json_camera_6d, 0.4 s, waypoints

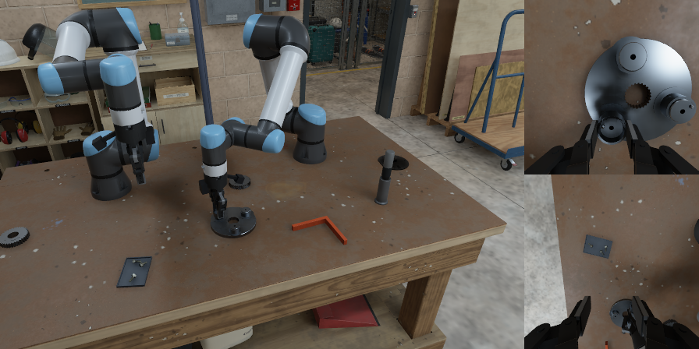R -328 -9 1023, 2 85 53, -30 -50 81, 56. L -150 116 1292, 0 85 53, 42 48 -77, 37. Camera 825, -1 -85 -52
{"right": {"position": [-0.328, -0.009, 1.023], "rotation": [-0.954, 0.174, -0.244, -0.299, -0.500, 0.813], "gripper": 0.056}, "left": {"position": [-0.150, 0.116, 1.292], "rotation": [0.908, -0.220, 0.357, 0.420, 0.477, -0.772], "gripper": 0.037}}

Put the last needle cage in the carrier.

{"right": {"position": [-0.328, -0.009, 1.023], "rotation": [-0.954, 0.174, -0.244, -0.299, -0.500, 0.813], "gripper": 0.056}, "left": {"position": [-0.149, 0.124, 1.296], "rotation": [0.907, -0.223, 0.356, 0.420, 0.474, -0.774], "gripper": 0.027}}
